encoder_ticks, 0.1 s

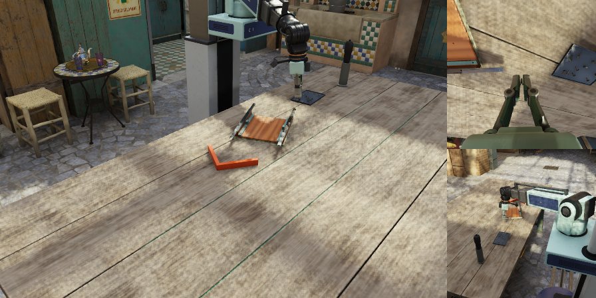R joints 30 80 64 64 5 -77 -56, 571 -281 84, 10 5 -99, -41 91 1, 6. Torso joints 680. Base. Camera 1290 -1474 610, -60 63 -50, 73 68 0
2392,2961,64,64,2107,1171,1414,6,680,0,0,2048

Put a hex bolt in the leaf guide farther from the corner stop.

2479,2952,68,68,2241,1237,1289,3,680,0,0,2048
